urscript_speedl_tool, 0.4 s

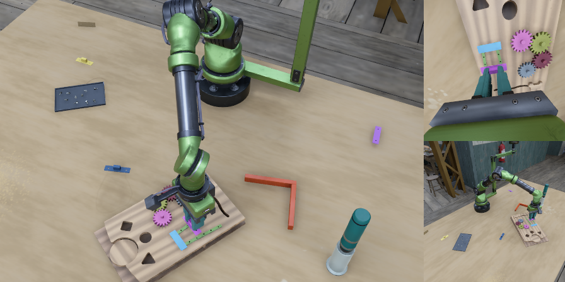R -39 918 514, 0 100 0, -57 0 82, 17. Camera 993, 0 78 63, 100 0 0

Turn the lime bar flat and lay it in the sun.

speedl(in_tool([0.000, -0.003, 0.010, 0.01, -0.02, 0.00]), a=5)
rq_move(255)
